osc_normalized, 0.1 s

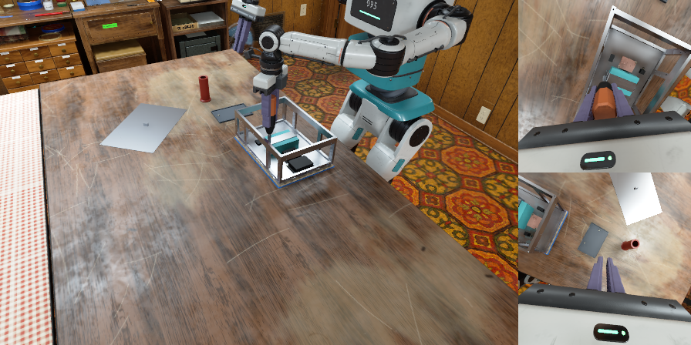R 495 -300 999, 31 1 -95, 33 -94 10, 10. L 564 84 911, 1 1 -100, -85 -53 -1, 34. Base. Camera 1041 936 1522, -35 -68 -65, -89 46 0

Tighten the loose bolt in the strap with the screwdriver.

[0.000, 0.000, 0.000, 0.000, 0.000, 0.000, 0.85, 0.000, 0.000, -0.003, 0.000, 0.000, 0.000, 0.63, 0.000, 0.000, 0.000]
